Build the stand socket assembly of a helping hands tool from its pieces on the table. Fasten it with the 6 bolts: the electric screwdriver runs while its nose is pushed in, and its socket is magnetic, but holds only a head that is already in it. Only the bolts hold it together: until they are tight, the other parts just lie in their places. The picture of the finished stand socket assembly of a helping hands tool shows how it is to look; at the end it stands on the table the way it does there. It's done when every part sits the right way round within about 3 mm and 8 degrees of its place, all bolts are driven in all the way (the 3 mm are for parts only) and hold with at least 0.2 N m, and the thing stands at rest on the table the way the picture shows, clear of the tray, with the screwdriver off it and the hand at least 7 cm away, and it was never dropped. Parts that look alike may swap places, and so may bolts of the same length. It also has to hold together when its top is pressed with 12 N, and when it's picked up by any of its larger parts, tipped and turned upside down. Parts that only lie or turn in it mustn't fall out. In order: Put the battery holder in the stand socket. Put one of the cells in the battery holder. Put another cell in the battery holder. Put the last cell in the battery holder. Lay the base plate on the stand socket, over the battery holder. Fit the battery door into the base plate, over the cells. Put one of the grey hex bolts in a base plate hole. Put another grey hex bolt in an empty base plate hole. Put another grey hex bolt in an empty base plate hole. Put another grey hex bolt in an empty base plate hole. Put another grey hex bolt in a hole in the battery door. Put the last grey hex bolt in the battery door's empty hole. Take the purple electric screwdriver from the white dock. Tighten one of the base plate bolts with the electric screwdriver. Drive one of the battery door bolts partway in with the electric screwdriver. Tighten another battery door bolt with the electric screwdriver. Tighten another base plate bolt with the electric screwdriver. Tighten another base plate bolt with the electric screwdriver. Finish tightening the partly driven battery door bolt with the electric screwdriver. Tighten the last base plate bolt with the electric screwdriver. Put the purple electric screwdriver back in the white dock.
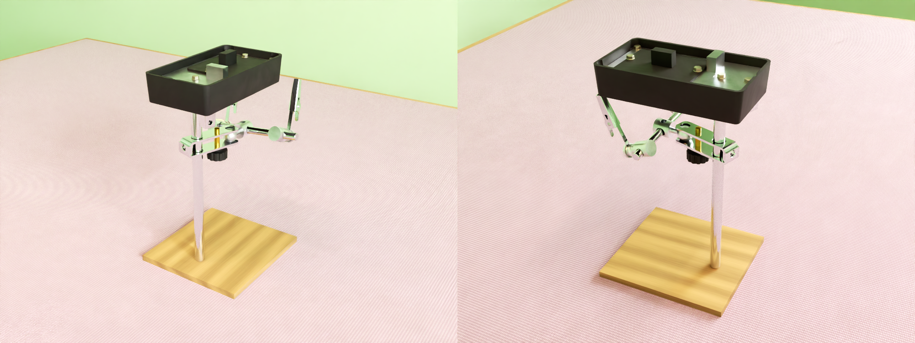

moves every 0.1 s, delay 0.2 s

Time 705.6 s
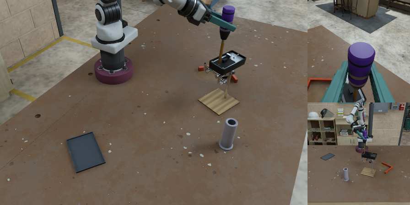C541 R563608465587546517519500402037

R500504500
hold
R501504500
hold
R500502501
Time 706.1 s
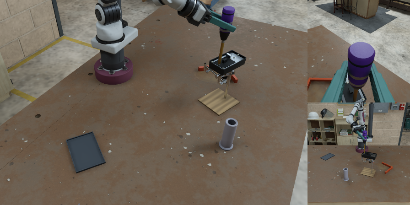C541 R563608465587546517519500402037

R500500501
R500500500
hold
hold
hold
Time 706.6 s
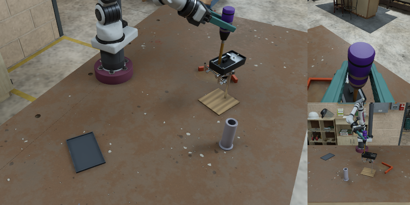C541 R563608465587546517519501402037

hold
hold
hold
hold
hold
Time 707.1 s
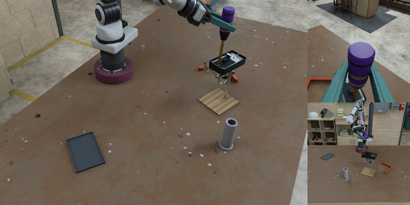C541 R563608465587546517519501402037

hold
hold
hold
hold
hold
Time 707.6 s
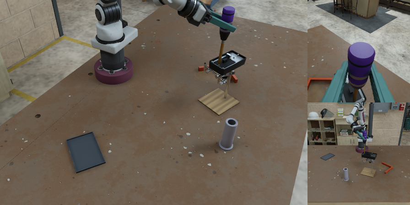C541 R563608465587546517519501402037

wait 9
R500501500
R500502500
R500503500
R500503500
R500503500
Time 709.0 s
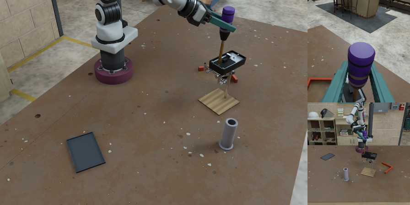C541 R563608465587546517519501402037

R501503500
R501503500
R500503501
R500503500
R501503500
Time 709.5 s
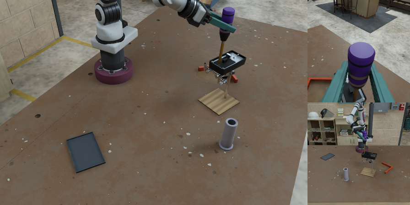C541 R564609465587546517519501402037

R501504500
hold
hold
hold
R501504500
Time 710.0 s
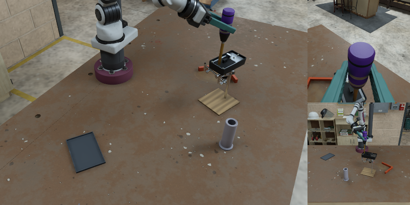C541 R564609465587546517519500402037

hold
R500504501
hold
R501504501
R501505500
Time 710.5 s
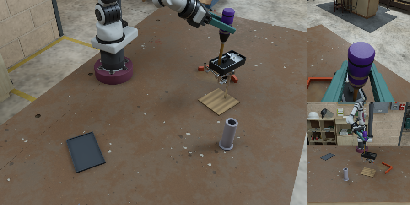C541 R563610465587546517519500402037

hold
R501505501
R501506501
hold
hold
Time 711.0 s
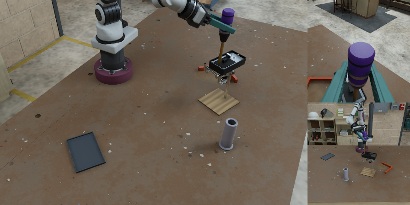C541 R564610466587546517519500402037

hold
hold
hold
hold
hold
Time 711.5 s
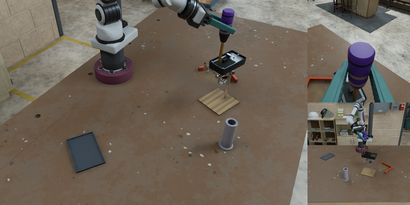C541 R564610466587546517519500402037

hold
hold
hold
hold
hold
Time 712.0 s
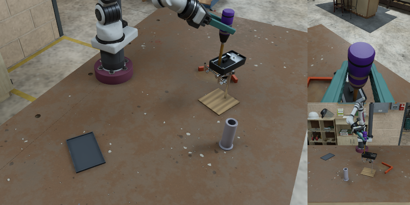C541 R564610466587546517519500402037

R501504500
hold
hold
hold
hold
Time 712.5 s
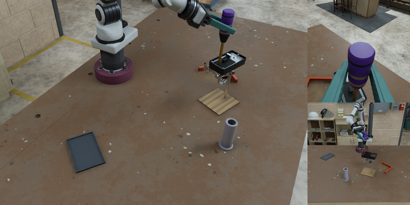C541 R564610466587546517519500402037

hold
hold
hold
hold
hold
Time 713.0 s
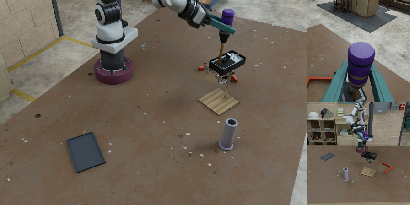C541 R564610466587546517519500402037

hold
hold
hold
hold
hold
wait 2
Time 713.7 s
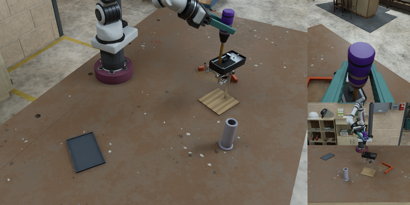C541 R564610466587546517519500402037

hold
hold
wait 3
R501504501501499500500
R500503501501496500500
R500495501501495500500
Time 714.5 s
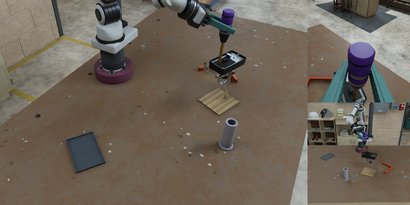C541 R564610466587546517519500402037

R500473501
R498463503
R495476507500503500500
R493497509500505499500
R494508509
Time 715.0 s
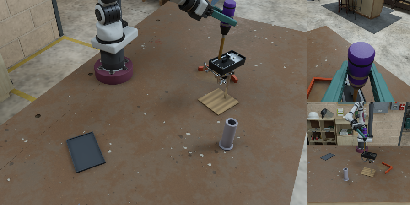C541 R563600467586547521523501403037

R496509506
R498507503
R498504502
R499502501
R499501500
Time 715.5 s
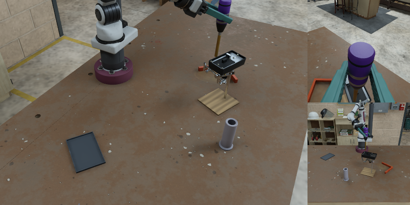C541 R561604470587546518519501402037

hold
hold
hold
hold
hold
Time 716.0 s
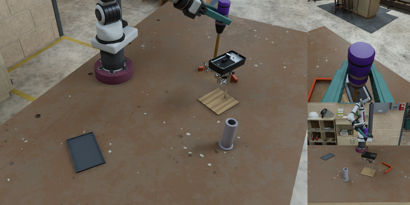C541 R560604470587546518519501402037

hold
hold
hold
hold
hold
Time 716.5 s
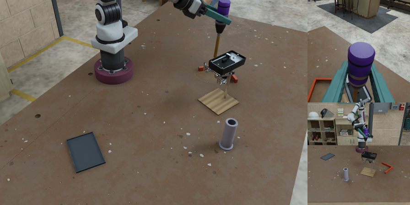C541 R560604470587546518519501402037

hold
hold
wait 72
R497502500
R494504499
R494505499
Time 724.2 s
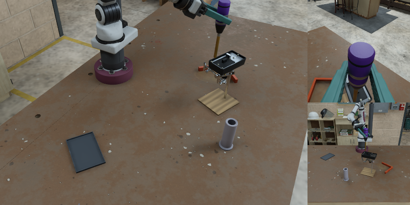C541 R560605470587546518519501402037

R496504499
R497504499
R499503499
R500502499
R500502500
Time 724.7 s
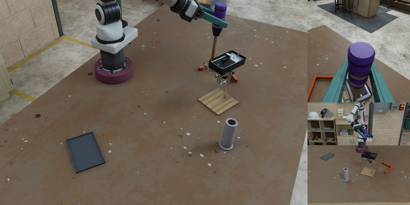C541 R558607469587546518519501402037

R499502500
R499502500
hold
hold
hold
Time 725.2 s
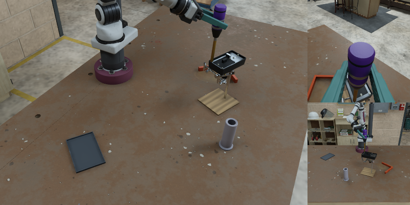C541 R558608469587546518519501402037

hold
hold
hold
hold
hold
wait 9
